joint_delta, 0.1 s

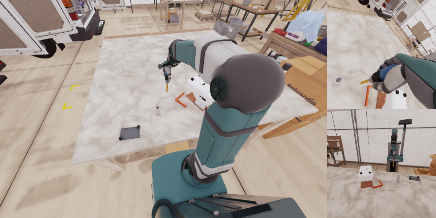R joints -3 6 106 35 -6, 573 36 364, -6 -7 -100, 99 13 -7, 27, tips 16 25 125, 24 69 125, 7 67 126. Torso joints 617. Base. Camera 13 161 800, 59 -10 -80, -17 -99 0

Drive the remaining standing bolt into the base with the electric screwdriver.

R558513453535491485t504530490i498483495m499487495 B500500500
